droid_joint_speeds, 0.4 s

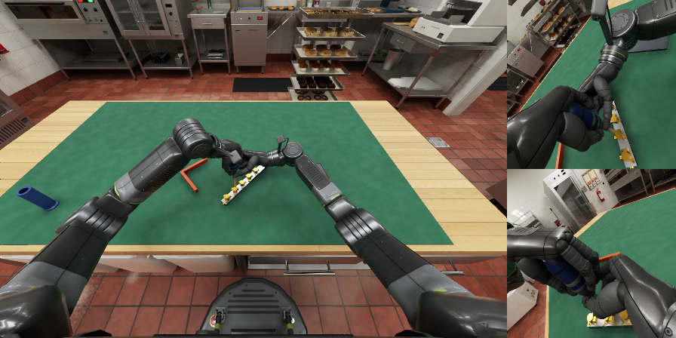R joints 47 11 -39 65 104 -66 2, 492 73 118, -61 73 -31, 76 64 0, 7, tips 15 31 124, 16 60 125, 7 45 63, -10 43 56, -22 42 51. L joints 55 29 -48 111 44 -85 29, 491 71 143, -1 -1 -100, -87 50 0, 24, tips 18 -26 124, 24 -64 125, 6 -66 125, -10 -43 56, -22 -42 50. Torso joints 262. Base. Head 0 46. Camera 107 1 588, 65 0 -76, 0 -100 0

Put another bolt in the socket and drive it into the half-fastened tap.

[0.00, 0.00, 0.00, -0.02, 0.00, -0.01, -0.02, 1.00, 0.000, 0.000, 0.000, 0.000, 0.000, 0.000, 0.000, 0.000, 0.000, 0.000, 0.000, 0.000, 0.000, 0.000, 0.000, -0.04, 0.00, -0.02, -0.02, -0.04, 0.05, -0.01, 0.90, 0.000, 0.000, 0.000, 0.000, 0.000, 0.000, 0.000, 0.000, 0.000, 0.000, 0.000, 0.000, 0.000, 0.000, 0.000, 0.000, 0.000, 0.000, 0.000, 0.00, 0.00]
